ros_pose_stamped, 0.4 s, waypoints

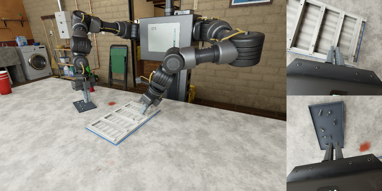R 581 -229 45, 0 0 -100, -97 23 0, 8. L 509 93 35, 0 -50 -86, -100 0 -1, 6. Base. Camera 1031 457 388, -75 -52 -40, -56 83 -3
right_pose: {position: {x: 0.5813, y: -0.2285, z: 0.0455}, orientation: {x: -0.622, y: 0.783, z: 0.000, w: 0.001}}
right_gripper: {position: 0.0076}
left_pose: {position: {x: 0.5095, y: 0.0929, z: 0.0355}, orientation: {x: 0.681, y: -0.684, z: 0.187, w: 0.183}}
left_gripper: {position: 0.0061}
base: {forward: 0.0000, left: 0.0000, turn_left: 0.000}

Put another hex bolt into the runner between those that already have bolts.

right_pose: {position: {x: 0.5813, y: -0.2284, z: 0.0454}, orientation: {x: -0.621, y: 0.783, z: 0.000, w: 0.001}}
right_gripper: {position: 0.0088}
left_pose: {position: {x: 0.5097, y: 0.0929, z: 0.0323}, orientation: {x: 0.681, y: -0.684, z: 0.186, w: 0.183}}
left_gripper: {position: 0.0211}
